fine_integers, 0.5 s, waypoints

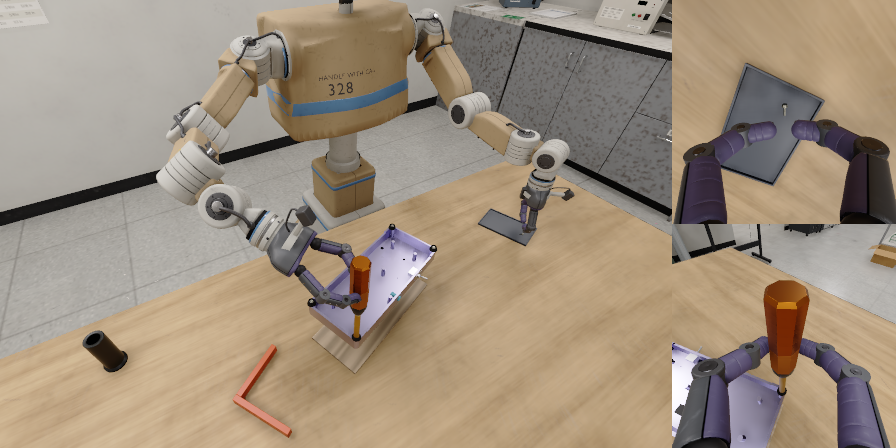R 647 -350 293, 69 58 -44, 64 -77 0, 22, tips 0 -19 146, 0 19 145. L 548 300 38, 5 5 -100, 72 -69 0, 13, tips 0 15 130, 0 -14 131. Base. Camera 911 -528 717, -65 35 -68, 49 87 -2
64651,-35028,29261,-22537,-8224,-14017,2193,0,-1943,14551,0,1910,14537,54767,30040,3789,-28626,-12241,-983,1266,0,1490,13002,0,-1436,13059,0,0,0

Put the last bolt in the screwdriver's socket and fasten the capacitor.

64578,-35152,29571,-22630,-8225,-13903,710,0,778,13337,0,-2001,12236,54824,30002,3756,-28628,-12242,-983,1278,0,1503,13006,0,-1400,13045,1,18,1
